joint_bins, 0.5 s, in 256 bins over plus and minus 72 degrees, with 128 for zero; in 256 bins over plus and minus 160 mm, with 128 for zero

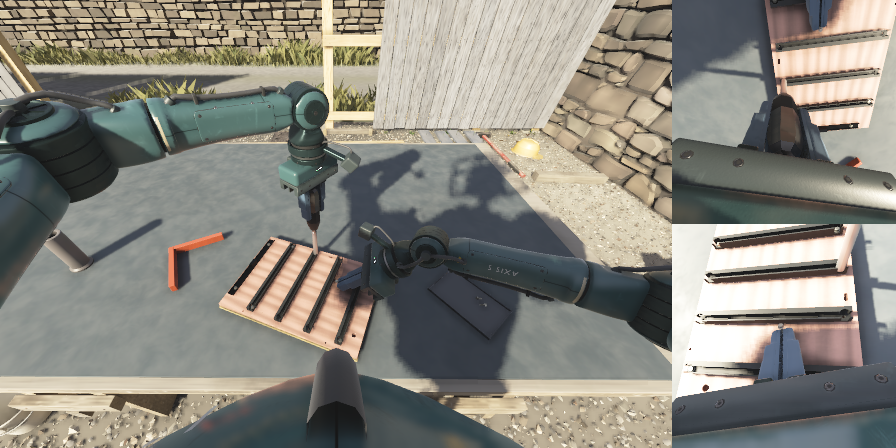R joints 58 42 -83 105 -97 41 -28, 430 -17 33, 11 70 -70, 99 -15 0, 2. L joints 97 16 -97 74 98 -87 -72, 525 50 168, 0 0 -100, -77 64 0, 30. Torso joints 335. Base. Head 0 43. Camera 111 0 509, 73 0 -68, 0 -100 0

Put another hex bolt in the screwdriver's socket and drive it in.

128 128 128 128 128 128 128 0 128 128 128 128 128 128 128 0 128 128 128 128 128 128
